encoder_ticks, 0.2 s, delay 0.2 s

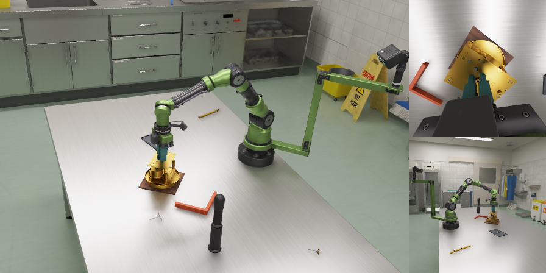R joints 26 35 -20 83 -9 75 -33, 375 -307 125, 0 0 -100, -59 -81 0, 9. Camera 1715 333 1079, -82 -28 -50, -36 93 7
2345,2447,1825,2995,1951,2906,1674,9

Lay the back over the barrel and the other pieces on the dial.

2345,2454,1828,3005,1960,2886,1680,6
